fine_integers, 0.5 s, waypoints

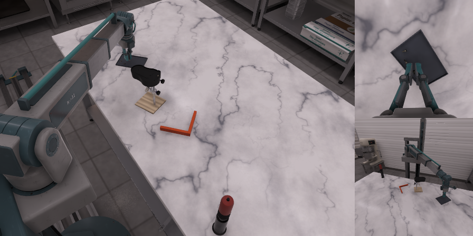R 608 597 44, -1 13 -99, 99 14 1, 6. Base. Camera 136 -548 972, 37 54 -76, 82 -57 0
60806,59715,4449,-19984,-22944,-1377,588,0,0,0

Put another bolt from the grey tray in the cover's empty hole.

60297,45362,15910,-16247,-18899,-4700,0,0,9,0
